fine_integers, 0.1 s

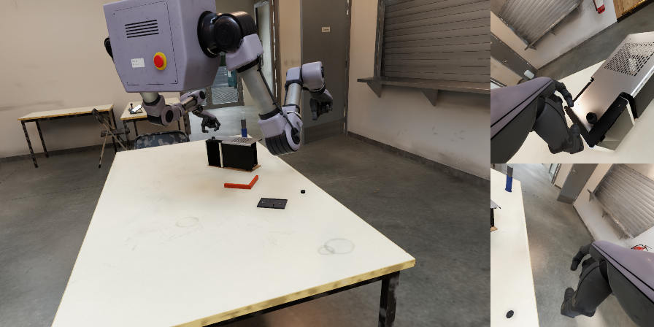R 481 -329 315, 1 0 -100, 100 0 1, 20, tips 15 22 109, 23 70 109, 5 44 74, -11 40 66, -27 38 59. L 630 327 192, 1 0 -100, -93 36 -1, 20, tips 15 -22 109, 23 -70 110, 5 -44 74, -11 -40 66, -27 -38 59. Base. Camera -776 -701 591, 82 48 -33, 48 -87 -7
48112,-32937,31519,22125,22211,91,1990,1539,2218,10861,2304,7039,10945,500,4376,7407,-1129,3992,6602,-2711,3791,5931,63006,32658,19169,-17749,25858,-77,1951,1546,-2249,10881,2302,-7032,10973,500,-4367,7372,-1132,-4018,6592,-2703,-3754,5920,0,0,0

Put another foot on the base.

47353,-32772,31908,22117,22205,92,1998,1496,2208,10791,2316,7109,10943,500,4377,7417,-1139,3984,6602,-2713,3790,5939,62595,32719,20203,-17974,25700,-77,1971,1552,-2226,10882,2284,-7041,10968,500,-4368,7383,-1139,-4039,6614,-2731,-3748,5929,-16,-17,0
